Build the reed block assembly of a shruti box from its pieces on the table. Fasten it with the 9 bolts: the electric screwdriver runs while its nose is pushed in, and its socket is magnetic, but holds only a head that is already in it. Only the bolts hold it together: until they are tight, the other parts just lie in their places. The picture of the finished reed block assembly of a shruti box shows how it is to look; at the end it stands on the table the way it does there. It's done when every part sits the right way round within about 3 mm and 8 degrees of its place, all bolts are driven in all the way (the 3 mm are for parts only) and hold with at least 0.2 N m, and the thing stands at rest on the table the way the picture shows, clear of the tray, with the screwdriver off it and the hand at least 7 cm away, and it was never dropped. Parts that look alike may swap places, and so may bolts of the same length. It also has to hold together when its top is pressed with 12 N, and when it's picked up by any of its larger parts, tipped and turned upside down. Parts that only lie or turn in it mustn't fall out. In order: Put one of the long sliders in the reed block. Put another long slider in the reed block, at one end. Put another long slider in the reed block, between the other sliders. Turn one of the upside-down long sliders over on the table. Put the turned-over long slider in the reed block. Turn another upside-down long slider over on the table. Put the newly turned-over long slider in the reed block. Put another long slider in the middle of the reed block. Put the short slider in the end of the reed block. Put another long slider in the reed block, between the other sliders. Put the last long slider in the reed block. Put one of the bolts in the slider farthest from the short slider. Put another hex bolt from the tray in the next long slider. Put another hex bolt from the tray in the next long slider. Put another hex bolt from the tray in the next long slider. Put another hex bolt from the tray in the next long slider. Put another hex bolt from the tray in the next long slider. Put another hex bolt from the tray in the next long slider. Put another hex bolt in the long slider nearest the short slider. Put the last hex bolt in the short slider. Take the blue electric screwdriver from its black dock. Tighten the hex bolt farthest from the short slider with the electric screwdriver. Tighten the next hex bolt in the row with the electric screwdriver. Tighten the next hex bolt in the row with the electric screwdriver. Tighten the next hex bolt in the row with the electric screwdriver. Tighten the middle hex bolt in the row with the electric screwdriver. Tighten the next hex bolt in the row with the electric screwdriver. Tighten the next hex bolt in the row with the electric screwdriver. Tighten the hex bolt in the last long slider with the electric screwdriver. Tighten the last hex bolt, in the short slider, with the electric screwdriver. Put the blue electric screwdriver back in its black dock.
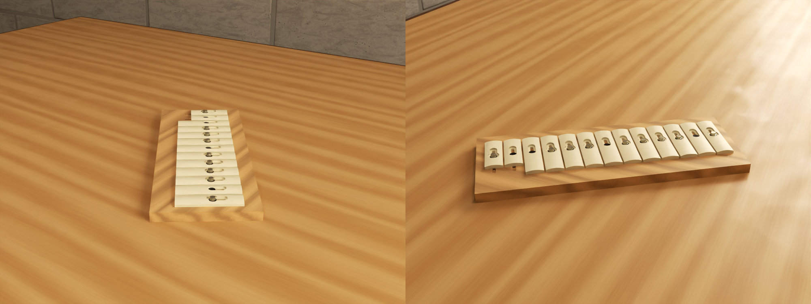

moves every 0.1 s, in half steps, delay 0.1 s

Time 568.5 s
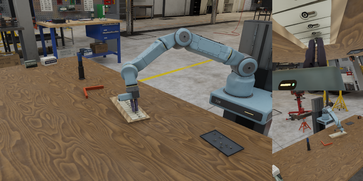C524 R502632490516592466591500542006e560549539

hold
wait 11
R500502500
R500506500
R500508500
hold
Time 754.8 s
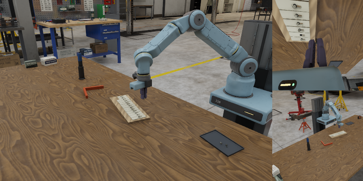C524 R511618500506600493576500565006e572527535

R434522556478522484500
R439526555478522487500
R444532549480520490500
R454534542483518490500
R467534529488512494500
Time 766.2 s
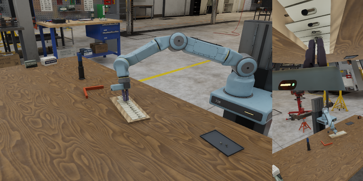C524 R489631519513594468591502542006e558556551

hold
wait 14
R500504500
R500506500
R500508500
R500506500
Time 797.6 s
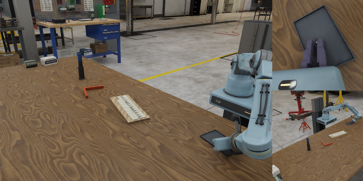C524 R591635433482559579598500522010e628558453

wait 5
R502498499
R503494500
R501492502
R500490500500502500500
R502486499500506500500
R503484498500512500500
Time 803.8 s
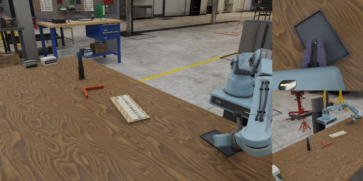C524 R592631432488558580599499515010e628557453

R500500500
hold
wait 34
R497504502500498500500
R494510505498496501500
R494512505
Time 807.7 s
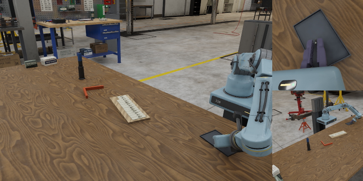C524 R592632433487559580599500516010e628557453

R497512502
R498512501
R500510500
R500508500
R500504500500500500496
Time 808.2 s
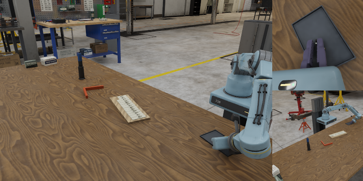C524 R591635433487559580599500517010e627558453

hold
hold
R500502500500500500497
hold
hold
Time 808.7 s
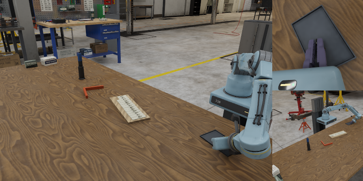C524 R591635433487559580599500517006e627558453

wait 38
R500500500
R500496500
R498488501
R497476502
R487466512494498499500
R470458527489496498500e492436526
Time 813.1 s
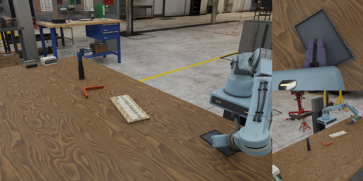C524 R590632434486559579599500517006e627556453

R454456542483496497500
R441462551478496497500
R432468560475496496500
R432474563474496495500
R432480563474494495500
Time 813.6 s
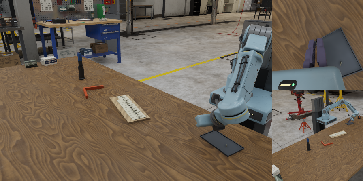C524 R575622447486574566598500521006e620536465

R429482562474494495500
R429486562474496495500
R427488563474496495500
R427490563472494493500
R427490563472494493500
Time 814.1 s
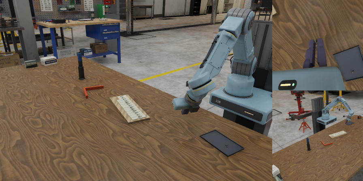C524 R556618464488589545597500525006e608521484

R429492562472494493500
R427494563472494493500
R430498564474496492500
R426500565474496492500
R427500563474496492500
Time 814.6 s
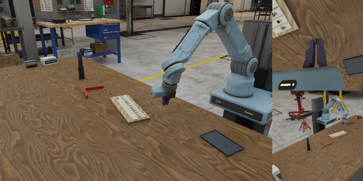C524 R536616482493598521595500530006e594516505

R426502565474496492500
R429504565474494492500
R429506565474494492500
R427508563474496492500
R429512562474496492500
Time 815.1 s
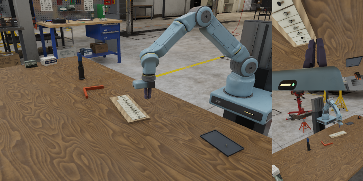C524 R516617499501600497594500535006e579521527

R427516563474494489500
R427518563474494489500
R429522559474496489500
R432526560476496491500
R442532553478496491500
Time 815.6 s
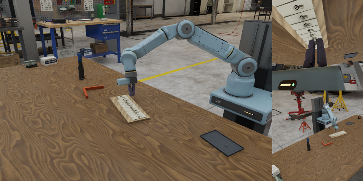C524 R496622516511596473592500539006e564539547

R454534542482498493500
R467534529489498496500
R483530515493498498500
R494522505
hold
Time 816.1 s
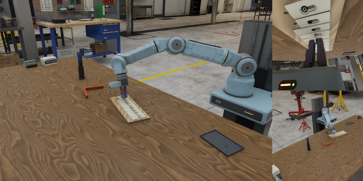C524 R487630524517591462591501542006e556561553

R498502501
hold
hold
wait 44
R502504499
R503506500
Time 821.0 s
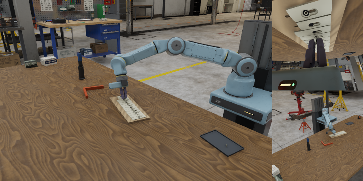C524 R486631524517591462591501542006e556562553

R501506502
R501504502
hold
hold
hold
hold
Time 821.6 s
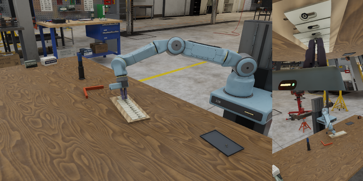C524 R487632524517591462591501542006e556562553

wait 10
R499500498502500499500
R499500498505500496500
hold
R500500500503500500500
R500500500
hold
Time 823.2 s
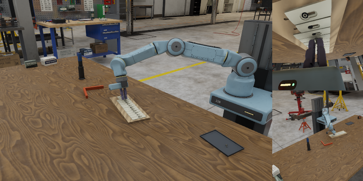C524 R486632524518592465591498542006e556563552

hold
hold
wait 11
R500500500500500497500
R500500500504500495500
hold
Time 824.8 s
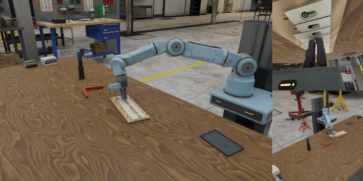C524 R486632524519592465591497542006e555564551

hold
hold
hold
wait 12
R500504500
R500508500
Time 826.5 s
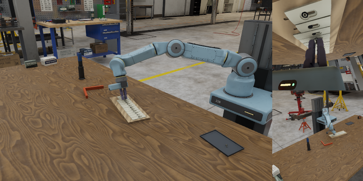C524 R486632524520592467591496542006e555565550

hold
R500502500
hold
hold
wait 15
R500500500500500500504
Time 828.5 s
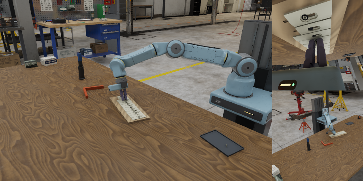C524 R486633524520592467591496542006e555566550

hold
hold
R500498500
R503498500
R503496500
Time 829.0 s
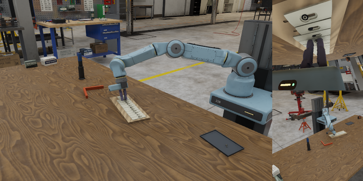C524 R486633524520592467591496542010e555565550

R500494500
hold
hold
hold
hold
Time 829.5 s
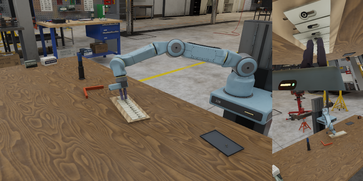C524 R487632524520592467591496542010e555565550

hold
hold
hold
hold
hold
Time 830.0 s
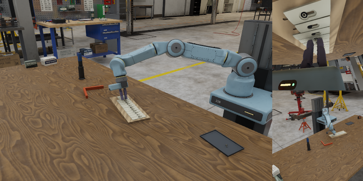C524 R487632524520592467591496542010e555565550

hold
hold
hold
hold
hold
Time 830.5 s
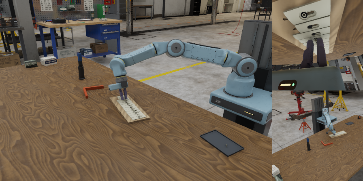C524 R487632524520592467591496542010e555565550

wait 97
R500498500
R500494500
R502486499
R505476496502504499500
R510470490504512502500
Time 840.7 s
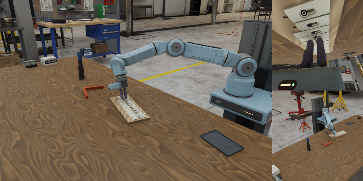C524 R487630524520592467591496542010e555563550

R519468481507520502500
R528470474510526503500
R533476471511532504500
R535478467512534503500
R535480467511534502500
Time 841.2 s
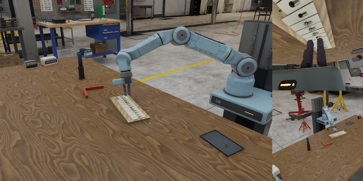C524 R493623519511595470597496522010e561545549

R535486467513534501500
R535488470513534501500
R535488467513534501500e534454448
R535488470513536498500
R535488467513536498500
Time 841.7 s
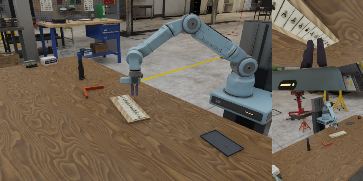C524 R502619510502598479599496489010e570529539

R535490467513534498500
R535494467512534496500
R535494467512534496500
R533494468512534493500
R535496467511534492500
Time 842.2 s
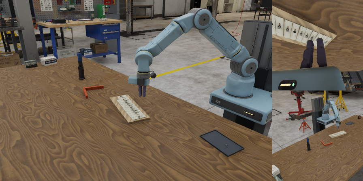C524 R512616501499600491590497456010e579522525

R533496468510534493500
R533494468510532493500
R533496468511532492500
R535498467510534490500
R535498467508534491500
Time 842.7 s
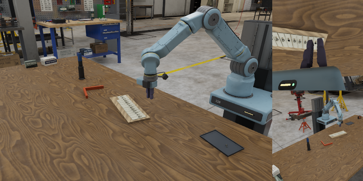C524 R522615492505600500571497429010e585520513

R533498468507534490500
R535498467507534490500
R533498468506534488500
R532498469506534488500
R533500468506536488500
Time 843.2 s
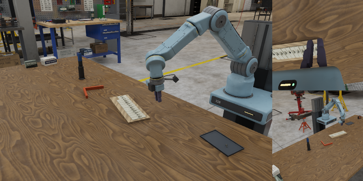C524 R531614483515599504544497410010e589521505

R533500468503534488500
R532500469502534486500
R532500469503534488500
R533500468502534489500
R533500468501534487500
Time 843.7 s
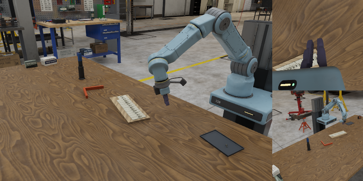C524 R540614475528596501511497401010e591522499

R533500471499534486500
R533502471499534486500
R533502471498534487500
R535502470496534488500
R533502471496534488500
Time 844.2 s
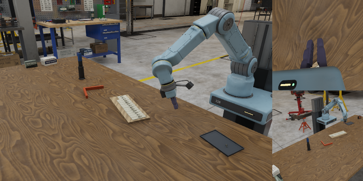C524 R550615466538592489478498403010e593522497

R532502469496534488500
R533504468496534488500
R535504470494534489500
R533504471493534490500
R533504471492536489500
